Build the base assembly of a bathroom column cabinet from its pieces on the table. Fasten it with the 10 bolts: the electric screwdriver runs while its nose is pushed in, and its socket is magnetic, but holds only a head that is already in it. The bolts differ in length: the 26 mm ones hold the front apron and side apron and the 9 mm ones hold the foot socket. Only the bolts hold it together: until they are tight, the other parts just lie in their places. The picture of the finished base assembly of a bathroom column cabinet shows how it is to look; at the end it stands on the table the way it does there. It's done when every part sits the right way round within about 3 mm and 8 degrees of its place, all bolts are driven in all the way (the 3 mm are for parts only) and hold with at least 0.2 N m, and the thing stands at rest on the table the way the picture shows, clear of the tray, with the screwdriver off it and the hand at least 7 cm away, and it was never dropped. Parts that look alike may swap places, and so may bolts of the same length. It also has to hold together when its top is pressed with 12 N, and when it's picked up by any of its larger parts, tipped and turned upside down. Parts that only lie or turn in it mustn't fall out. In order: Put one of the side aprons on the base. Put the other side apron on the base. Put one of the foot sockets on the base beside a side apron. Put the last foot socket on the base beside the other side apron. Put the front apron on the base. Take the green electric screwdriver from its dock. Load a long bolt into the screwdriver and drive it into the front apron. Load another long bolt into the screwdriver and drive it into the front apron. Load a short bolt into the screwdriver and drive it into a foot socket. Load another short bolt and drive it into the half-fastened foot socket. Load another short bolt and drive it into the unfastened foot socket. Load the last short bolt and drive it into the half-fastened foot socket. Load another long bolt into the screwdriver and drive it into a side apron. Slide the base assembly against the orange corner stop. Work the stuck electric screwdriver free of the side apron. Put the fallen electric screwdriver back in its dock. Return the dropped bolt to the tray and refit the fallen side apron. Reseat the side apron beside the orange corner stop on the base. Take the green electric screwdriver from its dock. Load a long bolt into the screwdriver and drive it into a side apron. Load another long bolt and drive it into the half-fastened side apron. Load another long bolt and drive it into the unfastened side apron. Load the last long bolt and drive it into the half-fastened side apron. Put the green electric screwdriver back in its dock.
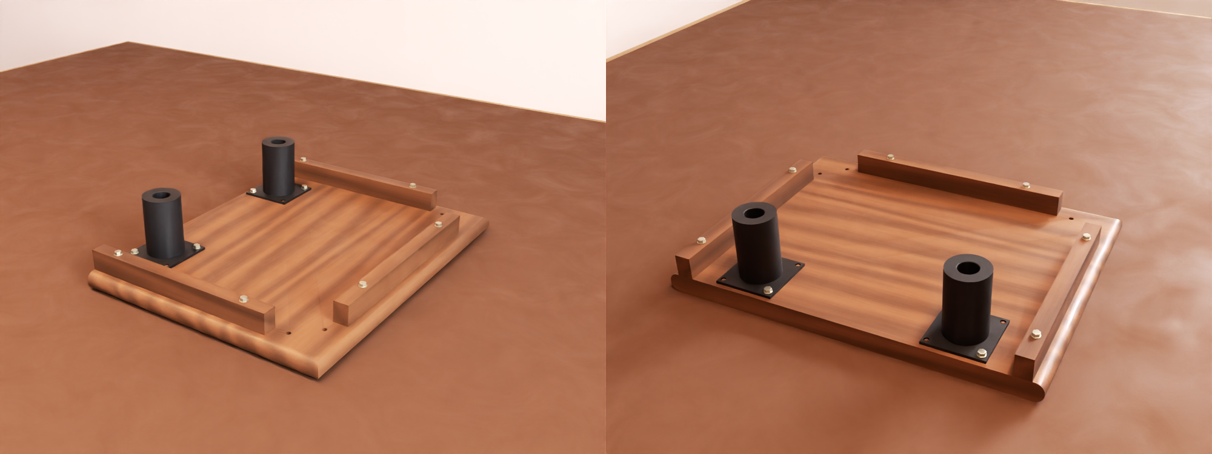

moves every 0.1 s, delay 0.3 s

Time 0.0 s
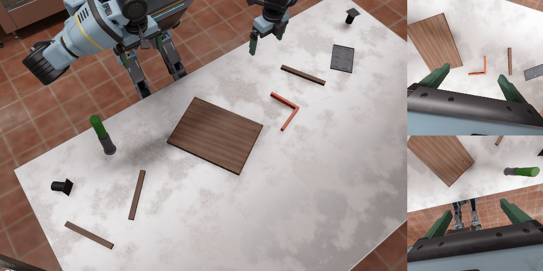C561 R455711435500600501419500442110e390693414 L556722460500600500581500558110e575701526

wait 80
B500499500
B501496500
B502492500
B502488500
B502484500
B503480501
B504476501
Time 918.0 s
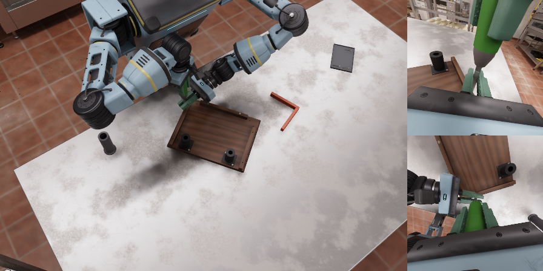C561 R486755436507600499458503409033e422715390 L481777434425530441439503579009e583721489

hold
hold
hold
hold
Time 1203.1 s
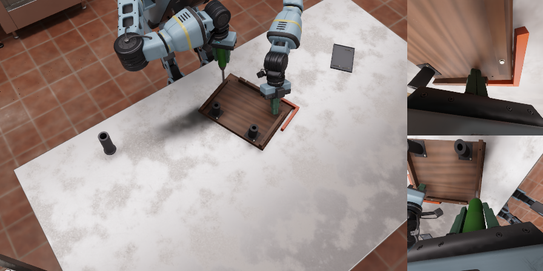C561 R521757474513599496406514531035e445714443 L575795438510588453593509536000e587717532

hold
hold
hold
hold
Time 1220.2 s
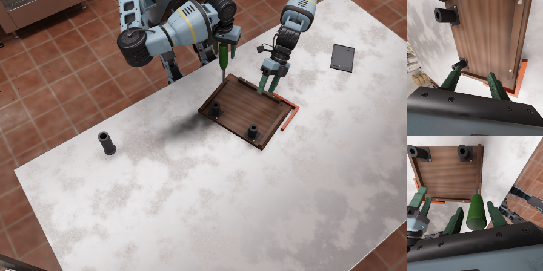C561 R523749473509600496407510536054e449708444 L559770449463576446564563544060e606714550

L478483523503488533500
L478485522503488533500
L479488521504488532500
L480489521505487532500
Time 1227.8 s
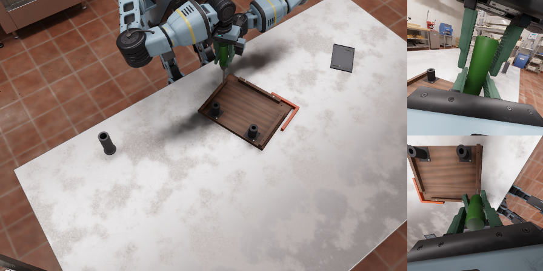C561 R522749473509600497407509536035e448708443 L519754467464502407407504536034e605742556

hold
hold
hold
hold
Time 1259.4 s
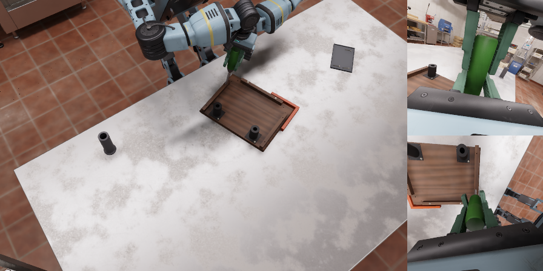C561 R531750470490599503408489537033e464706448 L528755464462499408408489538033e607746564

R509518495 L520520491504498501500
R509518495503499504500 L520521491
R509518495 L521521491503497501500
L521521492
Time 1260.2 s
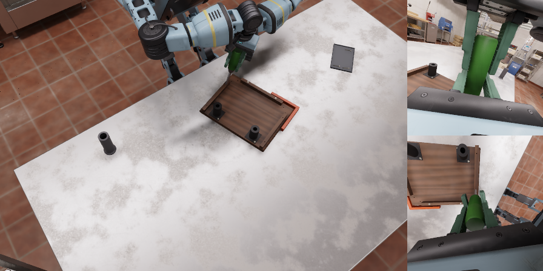C561 R532750469487599505408486537033e466706448 L529755463462499408409486538033e608746564

hold
hold
hold
hold
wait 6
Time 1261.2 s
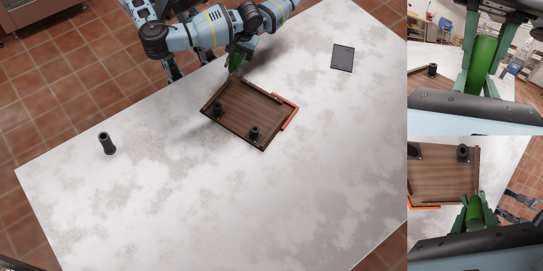C561 R532750469487599505408486537033e466706448 L529755463462499408409486538033e608747564

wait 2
L521520492503498500500
R509519497502499504500e507501502 L522520492503498501500
R509519497502499504500 L523520492e502504507
R509519496502499504500 L523520491503498501500
R510519496502499505500 L525520491503497502500
R510519496502499505500 L525520491503497502500
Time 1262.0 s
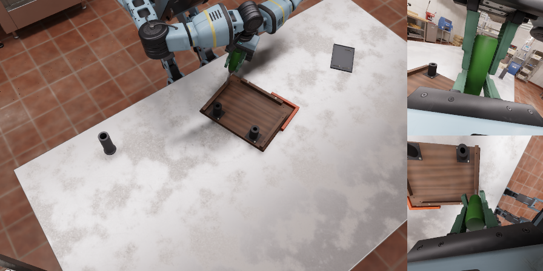C561 R533750469487599505408486537033e467704449 L529755463461499408409485538033e608747564

R509519496502499505500
hold
hold
hold
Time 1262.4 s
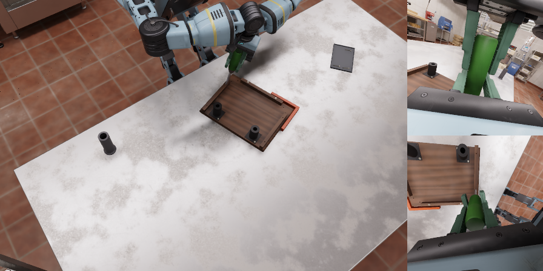C561 R533750469486599506408485537033e467703449 L529756463461499408409484538033e608747565

hold
hold
hold
hold
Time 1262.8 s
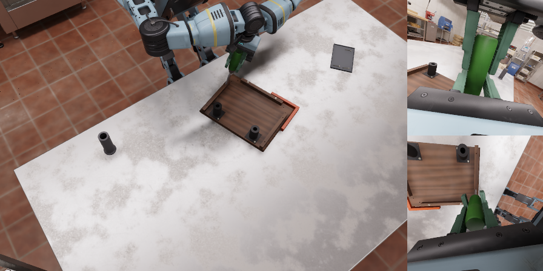C561 R533750469486599506408485537033e467703449 L529756463461500408409484538033e608746565

hold
R509518497
hold
hold
hold
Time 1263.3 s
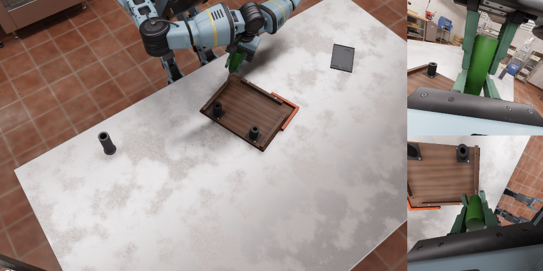C561 R533750469486599506408484537033e468703449 L529756463461499408409484538033e608747565

hold
R507518498
hold
hold
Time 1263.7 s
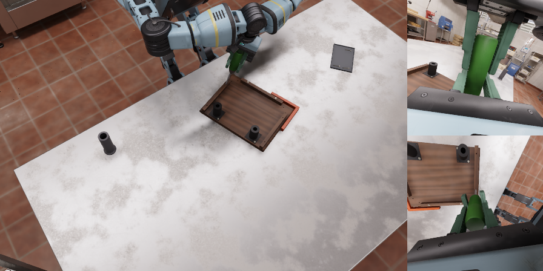C561 R534750469485599506409483537033e468703449 L530756462461499408409483538033e608747565

R508518498 L523519492
R509518497502499504500 L524519492503497501500
R510519497502499505500 L525519491
R510519496 L525519491503498501500
R510519496502499505500 L526520491503497501500
R510520495 L526520490503497502500
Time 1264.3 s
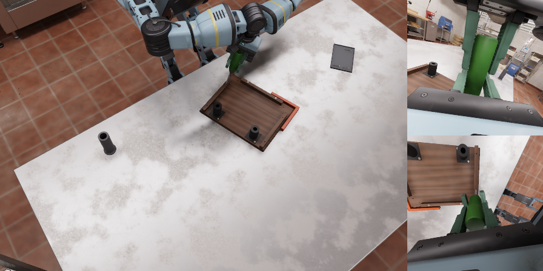C561 R534750469484599507409483537033e469704450 L530756462461499408409482538033e608747565

L526520490
L526520491503497501500
hold
hold
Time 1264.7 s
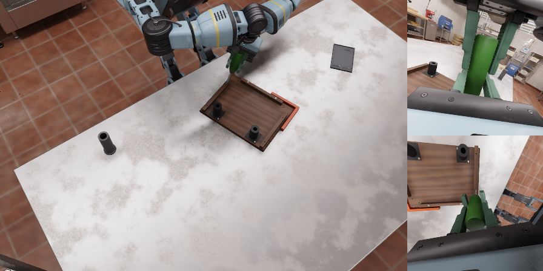C561 R534750468484598507409482537033e470704450 L530756462461499408410481539033e608747565

hold
hold
hold
hold
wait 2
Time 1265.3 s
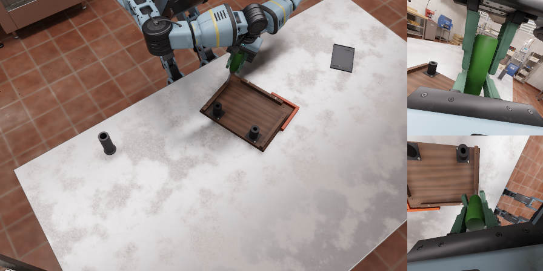C561 R534750468484598507409482537033e470704450 L530756462461500408410481539033e608747565

hold
hold
hold
hold
hold
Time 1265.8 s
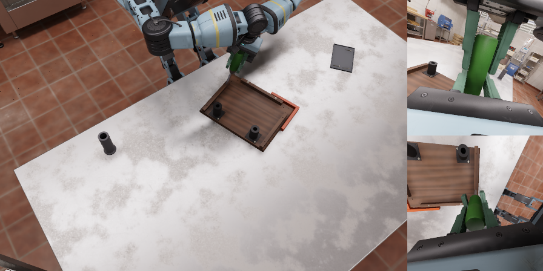C561 R534750468483598507409482537033e470704450 L530756462461499408410481539033e608747565

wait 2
R510519497502499505500 L527520491
R511519496 L527520491503497502500
R511519496e511502504 L527521491
R512519496502498506500 L528521490
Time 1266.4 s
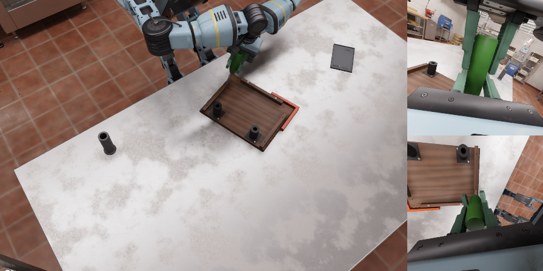C561 R534750468483598507409482537033e470704450 L530756462461499408410481539033e608747565

Re512500506 L528521490504496502500
R512519495503499506500 L528521490e501505509
Re512503505 L528521489504497502500
L528521490e503505506
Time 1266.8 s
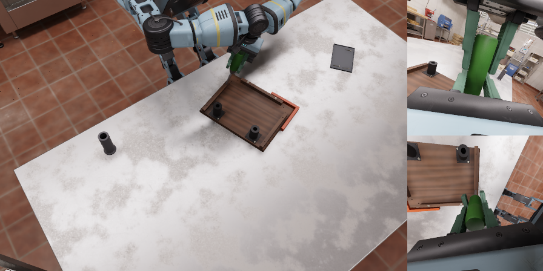C561 R534750468482598507409481537033e470701451 L530756462461499408410480539033e607748566

hold
R512519496
hold
hold
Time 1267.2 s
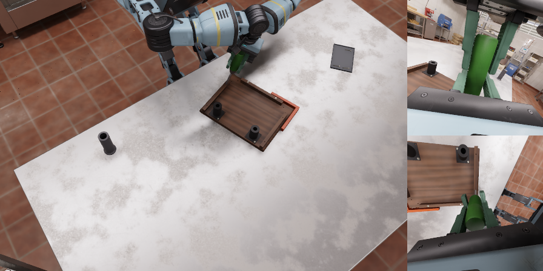C561 R534750468482598508409480537033e471701451 L530756462460499408410480539033e608747566

hold
hold
R512519495502499505500
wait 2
L528521490503496502500
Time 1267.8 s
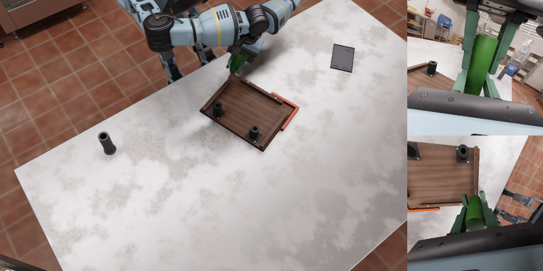C561 R535750468482598508409480537033e471701451 L531756462460500408410480539033e608748566

hold
hold
hold
hold
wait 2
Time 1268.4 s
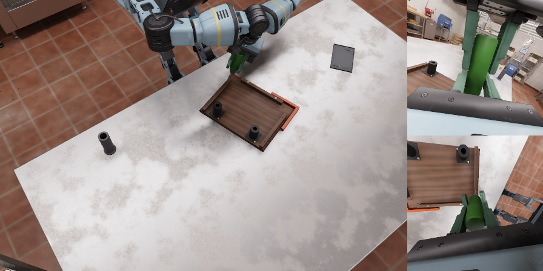C561 R535750468482598508409480536033e471701451 L531756462460499408410480539033e608748566

hold
hold
hold
hold
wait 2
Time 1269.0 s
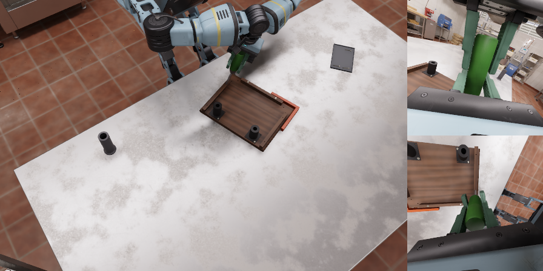C561 R535750468482598508409480536033e471701451 L531756462460499408410480539033e608748566

hold
hold
hold
hold
hold
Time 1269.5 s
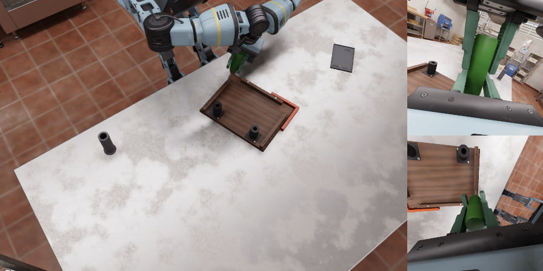C561 R535750468482598508409480536033e471701451 L531756462460499408410480539033e608748566

hold
hold
hold
hold
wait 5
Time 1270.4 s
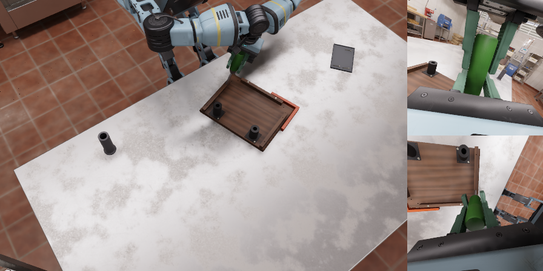C561 R535751468482598508409480536033e471701451 L531756462460499408410480539033e608748566

hold
hold
hold
hold
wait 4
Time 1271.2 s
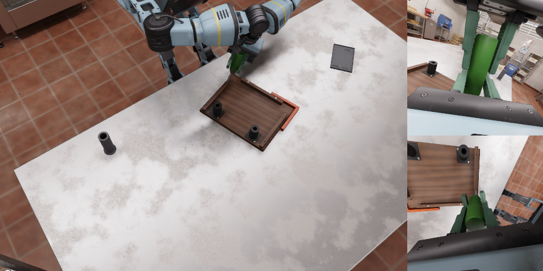C561 R535751468482598508409480536033e471701451 L531756462460499408410480539033e608748566

hold
hold
hold
hold
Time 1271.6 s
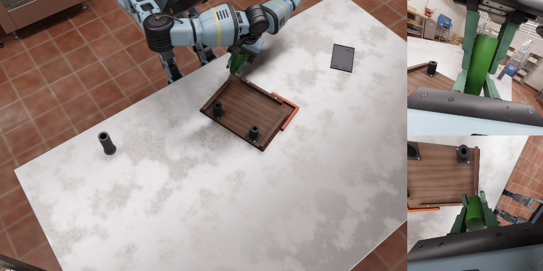C561 R535751468482598508409480536033e471701451 L531756462460499408410480539033e608748566

hold
hold
hold
hold
